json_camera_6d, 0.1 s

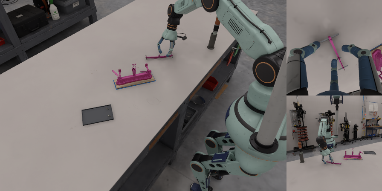R 144 -272 1360, -16 83 54, -67 31 -68, 59, tips 0 -50 149, 27 16 147, -27 16 147. Base. Camera 836, -1 -69 -73
{"arm": {"position": [0.144, -0.272, 1.360], "rotation": [0.727, 0.470, -0.500, -0.667, 0.312, -0.676], "gripper": 0.059, "thumb": [0.000, -0.050, 0.149], "index": [0.027, 0.016, 0.147], "middle": [-0.027, 0.016, 0.147]}, "base": [0.000, 0.000, 0.000]}

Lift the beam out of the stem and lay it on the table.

{"arm": {"position": [0.143, -0.289, 1.340], "rotation": [0.727, 0.469, -0.501, -0.667, 0.310, -0.678], "gripper": 0.076, "thumb": [0.000, -0.050, 0.147], "index": [0.039, 0.022, 0.147], "middle": [-0.038, 0.023, 0.147]}, "base": [0.000, 0.000, 0.001]}
